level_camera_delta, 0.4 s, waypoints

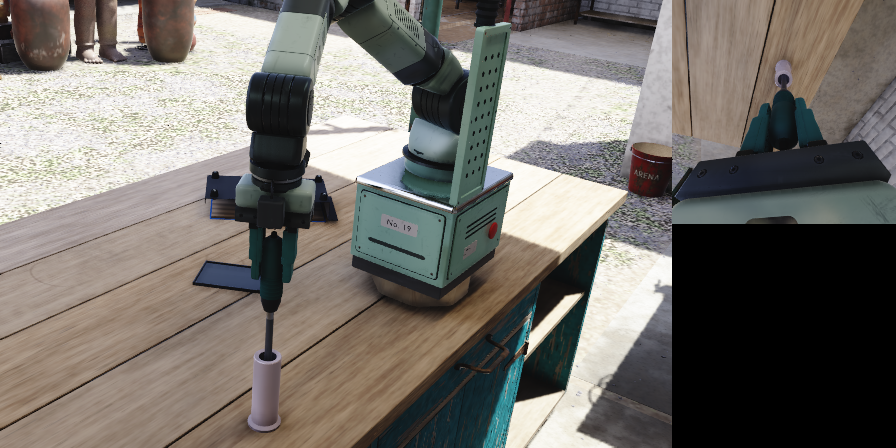R -46 465 892, 0 100 0, 100 0 -9, 30. Camera 1478, 3 40 91, 100 -8 0

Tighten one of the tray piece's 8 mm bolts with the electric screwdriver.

R496446523500505500470
